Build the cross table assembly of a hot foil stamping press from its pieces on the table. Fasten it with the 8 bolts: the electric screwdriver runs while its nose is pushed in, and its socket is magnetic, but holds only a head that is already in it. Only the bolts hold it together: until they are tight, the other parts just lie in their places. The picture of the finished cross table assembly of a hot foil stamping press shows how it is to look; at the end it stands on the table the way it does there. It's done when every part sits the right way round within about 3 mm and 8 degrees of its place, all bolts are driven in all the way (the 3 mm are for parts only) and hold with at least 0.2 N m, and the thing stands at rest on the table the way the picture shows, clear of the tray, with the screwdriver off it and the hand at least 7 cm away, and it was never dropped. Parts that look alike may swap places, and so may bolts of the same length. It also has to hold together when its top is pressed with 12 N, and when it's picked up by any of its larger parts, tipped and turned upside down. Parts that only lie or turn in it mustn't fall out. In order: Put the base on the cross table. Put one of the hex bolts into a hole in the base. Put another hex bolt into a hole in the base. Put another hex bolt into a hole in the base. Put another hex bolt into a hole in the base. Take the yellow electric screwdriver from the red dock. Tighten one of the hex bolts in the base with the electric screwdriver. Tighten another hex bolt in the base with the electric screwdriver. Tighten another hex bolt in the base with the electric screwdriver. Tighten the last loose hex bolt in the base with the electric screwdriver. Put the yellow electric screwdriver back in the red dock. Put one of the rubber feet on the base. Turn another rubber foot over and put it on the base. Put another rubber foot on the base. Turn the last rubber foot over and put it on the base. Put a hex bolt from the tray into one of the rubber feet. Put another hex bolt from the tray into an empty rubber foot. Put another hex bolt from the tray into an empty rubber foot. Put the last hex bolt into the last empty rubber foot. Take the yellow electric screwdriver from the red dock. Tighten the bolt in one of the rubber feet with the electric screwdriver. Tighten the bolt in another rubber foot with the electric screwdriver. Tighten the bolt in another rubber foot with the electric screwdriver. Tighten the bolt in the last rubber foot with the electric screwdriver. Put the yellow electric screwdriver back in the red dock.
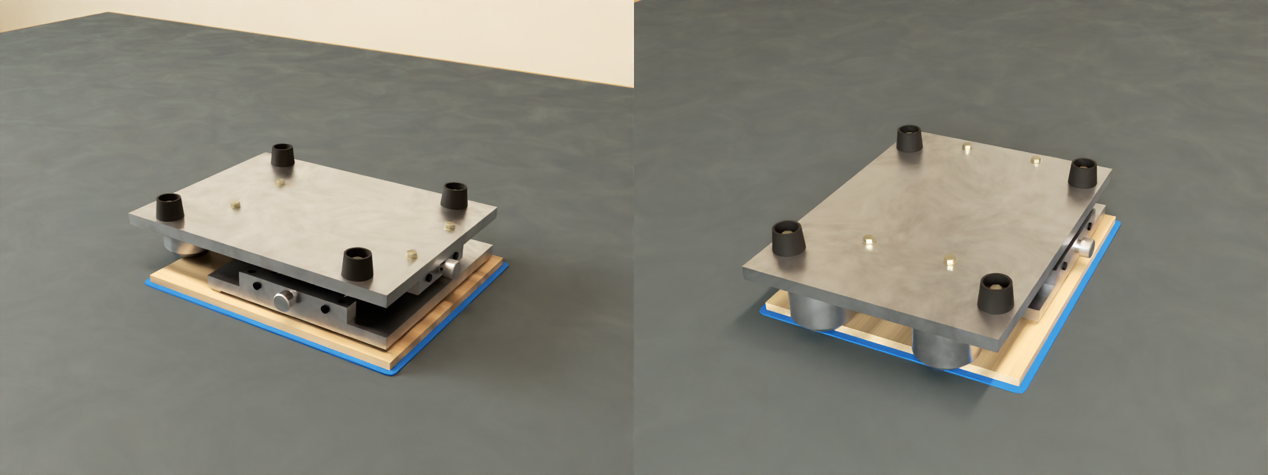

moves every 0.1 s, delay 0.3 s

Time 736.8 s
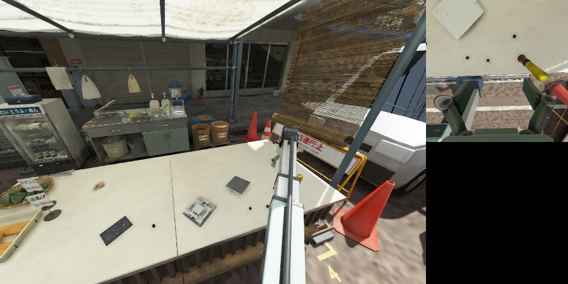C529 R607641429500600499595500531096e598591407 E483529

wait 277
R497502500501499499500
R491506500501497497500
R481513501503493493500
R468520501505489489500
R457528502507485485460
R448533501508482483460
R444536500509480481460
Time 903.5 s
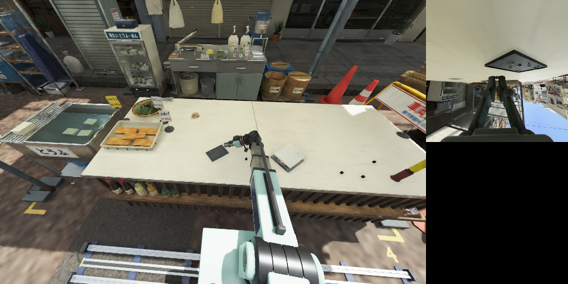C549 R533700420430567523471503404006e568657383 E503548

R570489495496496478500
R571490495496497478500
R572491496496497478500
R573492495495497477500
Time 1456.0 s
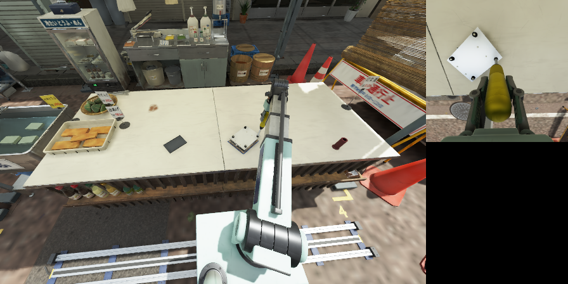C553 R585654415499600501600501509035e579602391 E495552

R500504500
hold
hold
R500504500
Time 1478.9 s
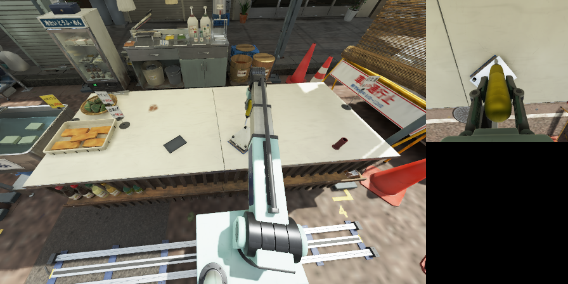C553 R563651440503600501600497509035e559598414 E495552

R501500495
hold
R500499499
hold
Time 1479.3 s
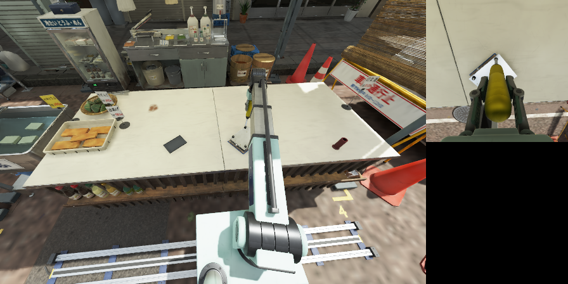C553 R563652437503600501600497509035e559599412 E495552

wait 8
R501499501
R502500502499500501500
hold
R502500502498500501500
R501499501
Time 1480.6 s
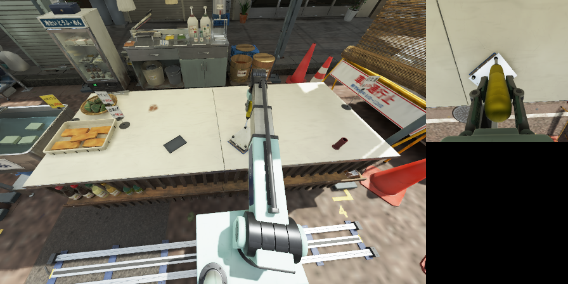C553 R563652437503600501600497509035e559599412 E495552

hold
hold
hold
hold
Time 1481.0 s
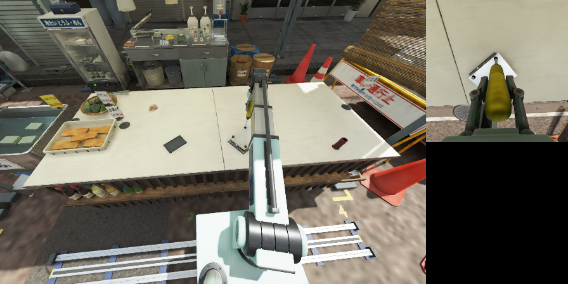C553 R564652438502600499600498509035e560599414 E495552

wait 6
R500498500
R500498501500500501500
R501498502499500501500
R502498503499500502500
hold
R501498501499500501500
hold
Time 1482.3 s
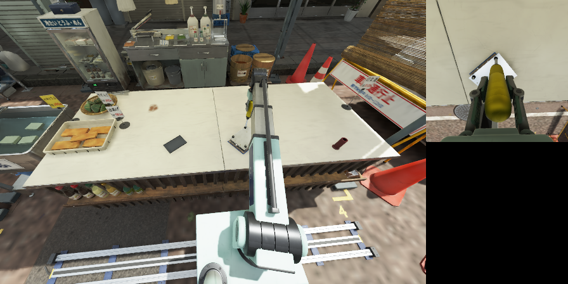C553 R564652439501600498600499509035e561599415 E495552

hold
hold
hold
hold
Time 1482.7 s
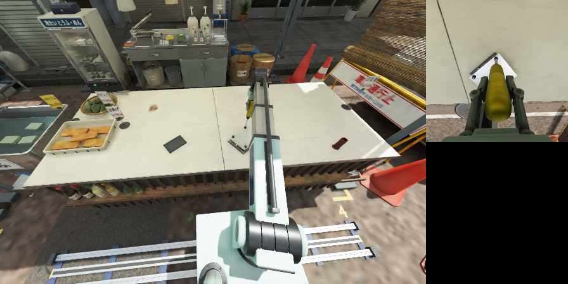C553 R565652439500600497600500509035e562599415 E495552

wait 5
R500500500
R500502500
R500504500
hold
hold
hold
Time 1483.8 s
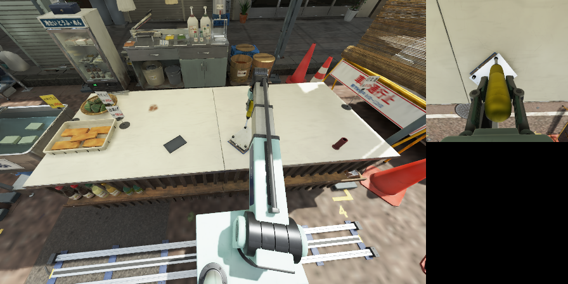C553 R565653439500600497600500509035e562600415 E495552

hold
hold
hold
hold
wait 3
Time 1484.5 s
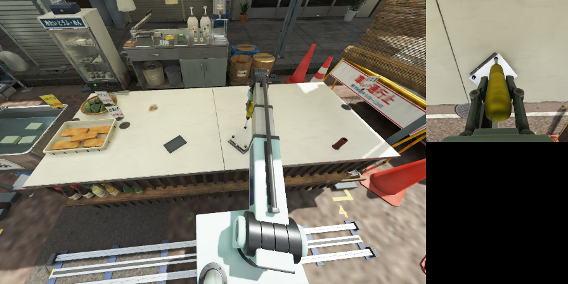C553 R565653439500600497600500509035e562600415 E495552

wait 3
R500500499
hold
R500501499
R500502500
R500502500
R500504501
R500506501
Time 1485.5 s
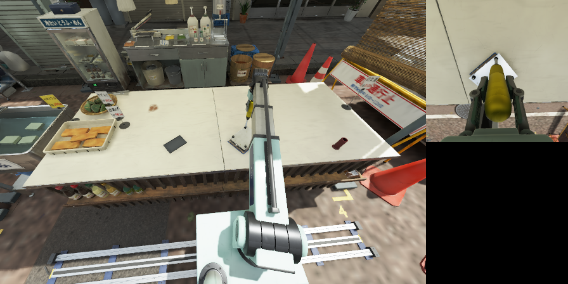C553 R565653439500600497600500509035e562600415 E495552

R500506501
R500506500
R500506500
hold
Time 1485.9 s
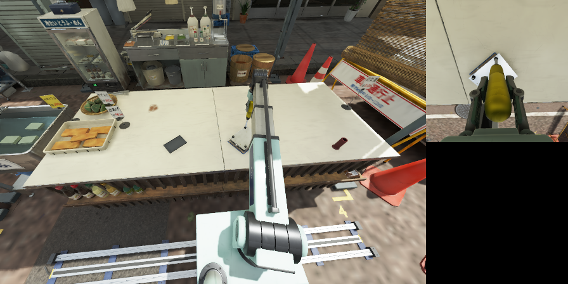C553 R565654439500600497600500509035e562601416 E495552

hold
R500505500
hold
hold
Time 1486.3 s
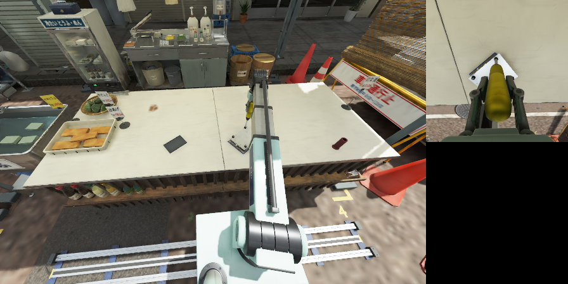C553 R565655439500600497600501509035e562601416 E495552

R500505500
hold
hold
hold
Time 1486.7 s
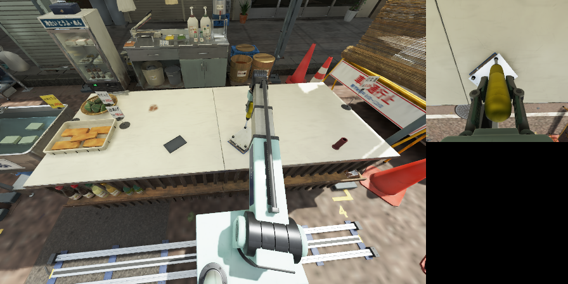C553 R565655439500600497600500509035e562601416 E495552

R500505501
hold
hold
hold
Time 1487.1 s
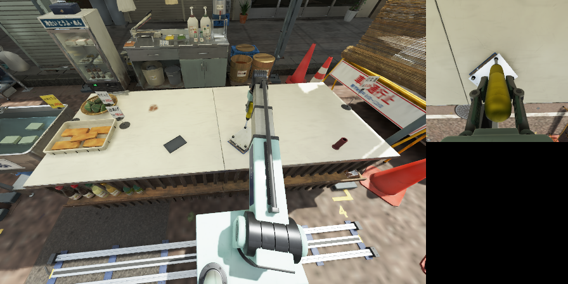C553 R565655439500600498600500509035e562602415 E495552

hold
hold
hold
R500505500
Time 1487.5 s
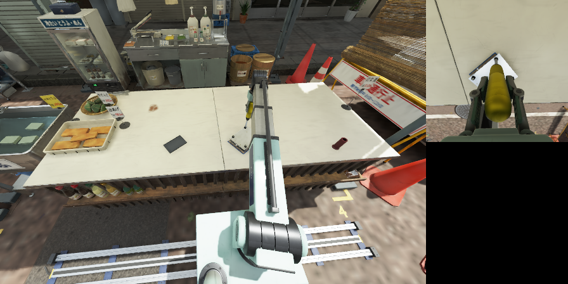C553 R565655439500600497600500509035e562602416 E495552

hold
hold
hold
hold
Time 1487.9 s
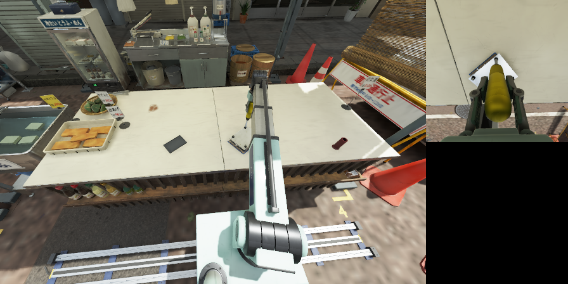C553 R565655439500600497600500509035e562602416 E495552

R500505501
hold
hold
hold
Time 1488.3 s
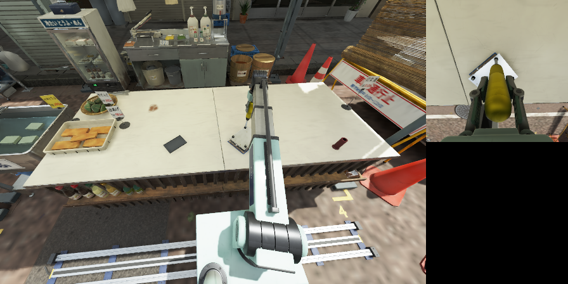C553 R565655439500600497600500509035e562602415 E495552

hold
R501505501
hold
hold
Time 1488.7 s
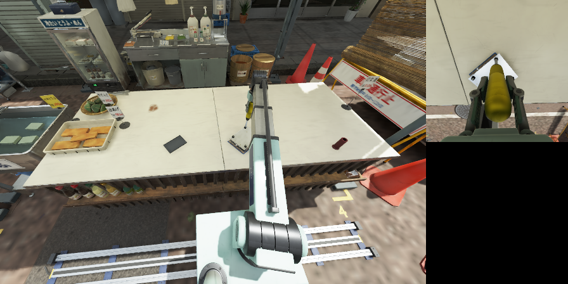C553 R565655439500600497600500509035e562602416 E495552

hold
hold
R500505500
hold
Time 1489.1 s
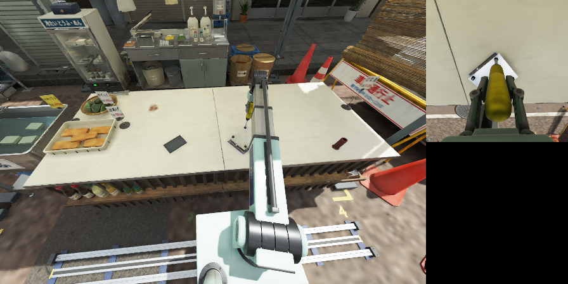C553 R565655439499600497600501509035e562602416 E495552

hold
hold
hold
hold
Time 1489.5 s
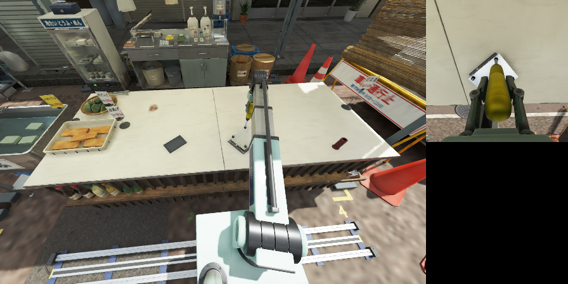C553 R565655439500600497600501509035e562602416 E495552

hold
hold
R500505501
hold
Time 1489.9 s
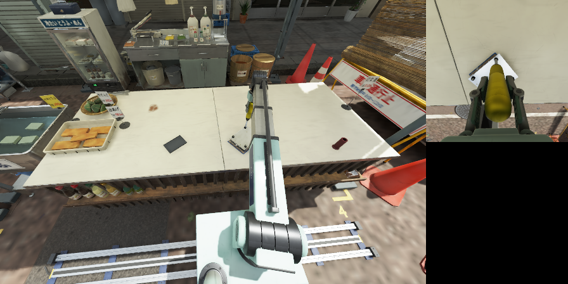C553 R565656439500600497600501509035e562602416 E495552

hold
hold
hold
hold
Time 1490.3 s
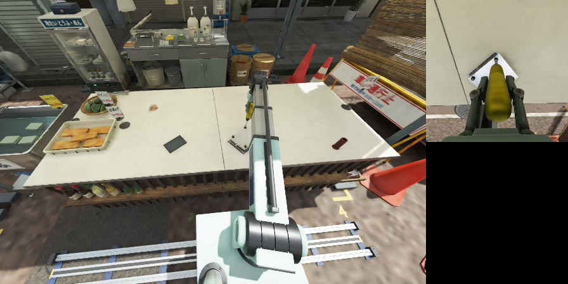C553 R565656439500600497600501510035e562602416 E495552

hold
hold
hold
hold
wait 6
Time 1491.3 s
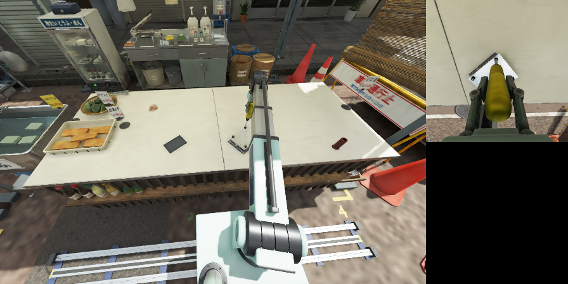C553 R565656439500600497600501509035e562602416 E495552

R500504501
R500501500
R499496500
R495487496
R489479491
R478474482501500500500
R466471473501500500500
R459478467502500499500
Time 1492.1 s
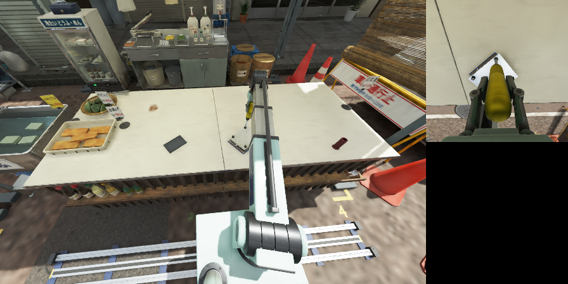C553 R564653438501600498600499509035e560600414 E495552

R454486463
R453496460502500499500
R455504462502500499500
R463511468
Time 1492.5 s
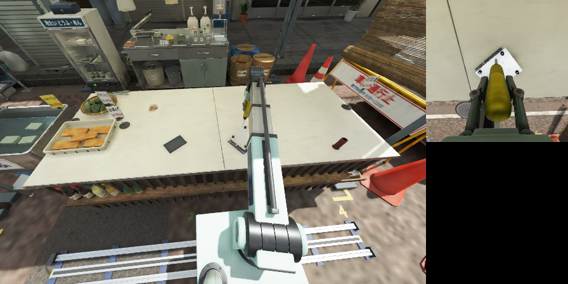C553 R554646430501600499600499509035e550594404 E495552

R472515477501500499500
R483514486
R491510493
R496505497
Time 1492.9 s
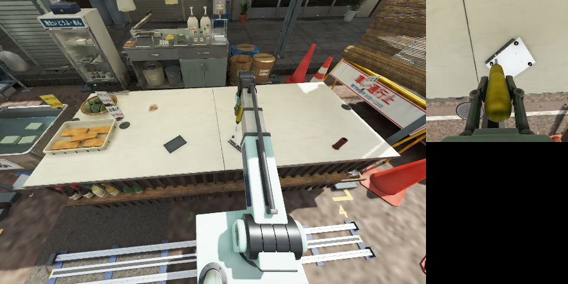C553 R539649418503600501600497509035e538597393 E495552

hold
R500500500
hold
hold
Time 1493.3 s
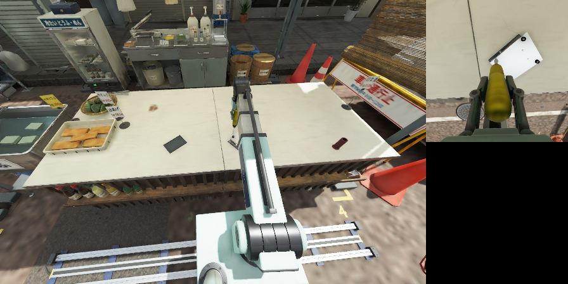C553 R537651417503600501600497509035e536599391 E495552

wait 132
R500499499
R500499496
R500500493501500499500
R500500490
R500500490502500499500
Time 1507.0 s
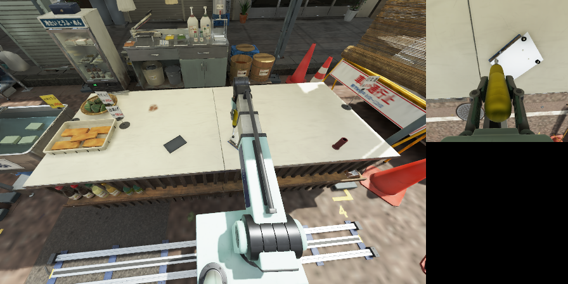C553 R537652416503600501600497509035e536599391 E495552

R500499492
hold
hold
hold
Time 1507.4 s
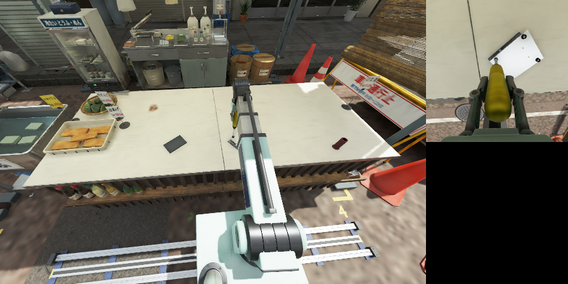C553 R537652414504600503600496509035e536600387 E495552

R500499500
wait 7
R499499499500500499500
R497499499500500498500
hold
R498499499
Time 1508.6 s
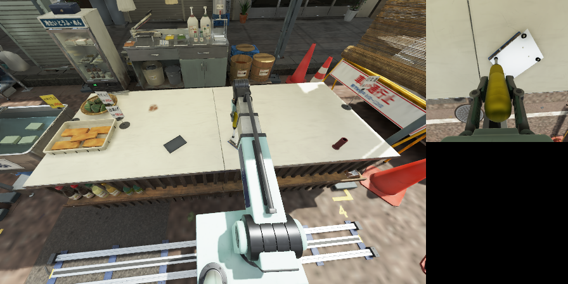C553 R537652413504600503600495509035e536600386 E495552

hold
hold
hold
hold
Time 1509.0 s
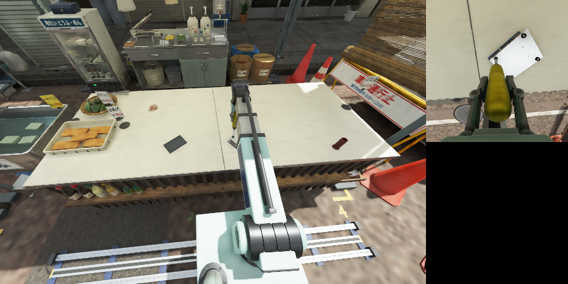C553 R536652413506600503599494509035e534600386 E495552

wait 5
R500499500
R500501500
R500503500
R500503500
hold
hold
hold
hold
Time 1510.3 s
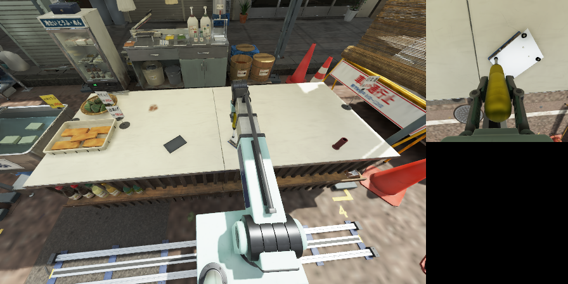C553 R536653413506600503599494509035e534601386 E495552

hold
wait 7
R500499500
R500500500
R500501500
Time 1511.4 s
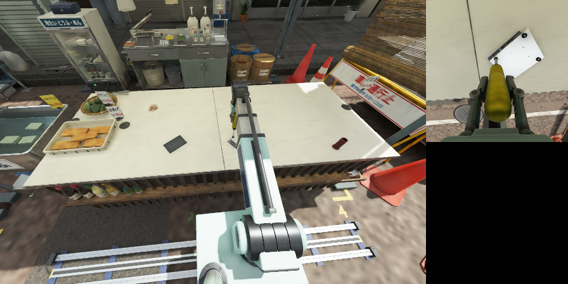C553 R536653413506600503599494509035e534601386 E495552

R500503500
R500505500
R500506500
R500506500
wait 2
R500504500
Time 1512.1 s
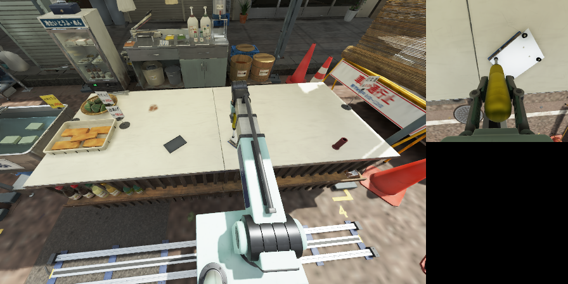C553 R536654413506600503599494509035e534602386 E495552

hold
R500504500
hold
hold
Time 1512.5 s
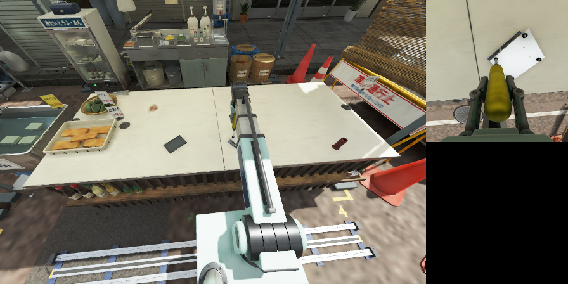C553 R536655413506600503599494509035e534602386 E495552

hold
R500504501
hold
hold
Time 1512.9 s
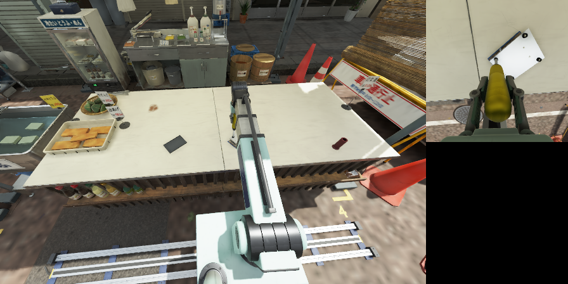C553 R536655413506600503599494509035e534602386 E495552

hold
R500504500
hold
hold
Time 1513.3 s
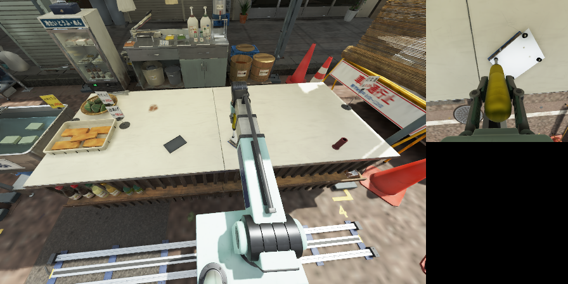C553 R536655413506600503599494509035e534602387 E495552

hold
R500504500
hold
R500504500
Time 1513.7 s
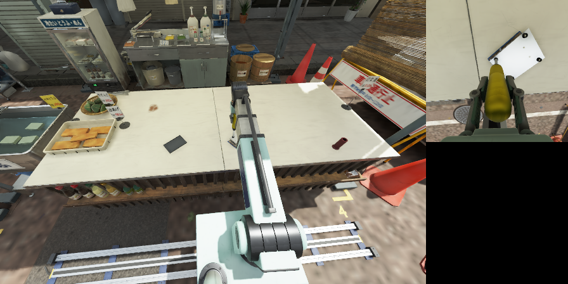C553 R536655413506600503599494509035e534602386 E495552

hold
R500504500
hold
R500504500
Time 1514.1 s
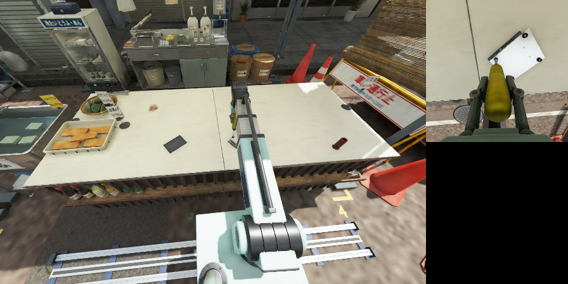C553 R536655413506600503599494509035e534602386 E495552

hold
R500504500
R500504501
hold
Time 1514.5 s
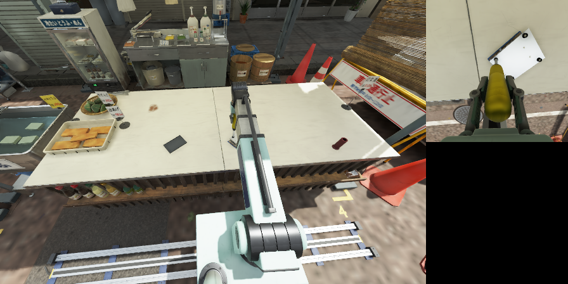C553 R536655413506600503599494509035e534603386 E495552

hold
R500504500
hold
hold
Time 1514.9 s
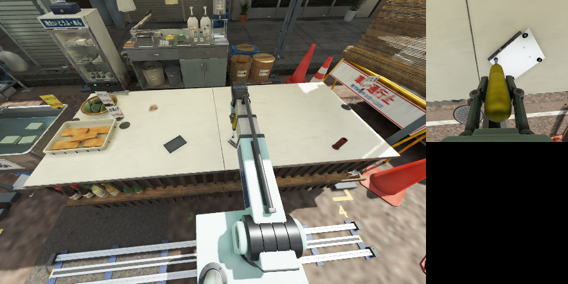C553 R536655413506600503599494509035e534603387 E495552

hold
hold
R500504500
hold
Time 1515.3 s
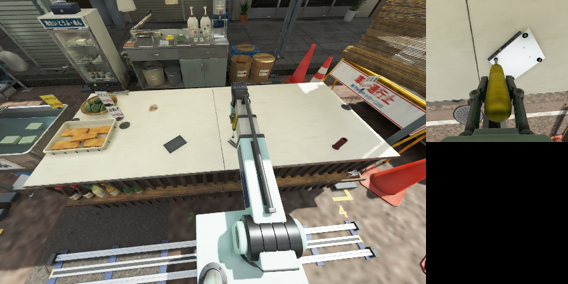C553 R536655413506600503599494509035e534603386 E495552

hold
R500504500
hold
hold
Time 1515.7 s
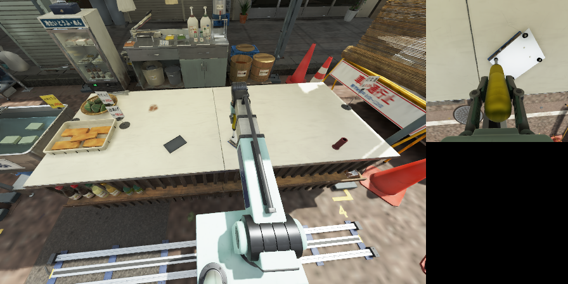C553 R536656413506600503599494509035e534603386 E495552

hold
R500504500
hold
hold
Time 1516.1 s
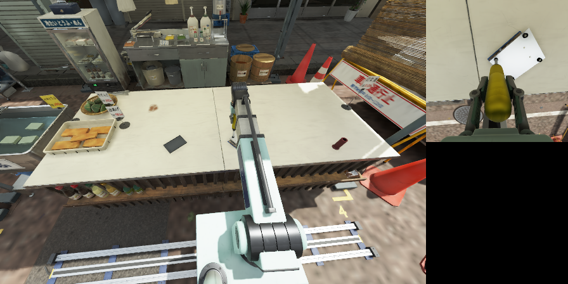C553 R536656413506600503599494509035e534603386 E495552

hold
hold
hold
hold
